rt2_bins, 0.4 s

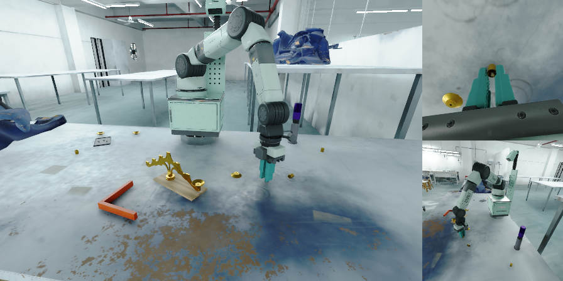R 393 326 29, 0 0 -100, 76 65 0, 14. Camera 1032 231 401, -92 -14 -36, -15 99 0

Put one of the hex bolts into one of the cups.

0 128 128 126 128 128 128 225
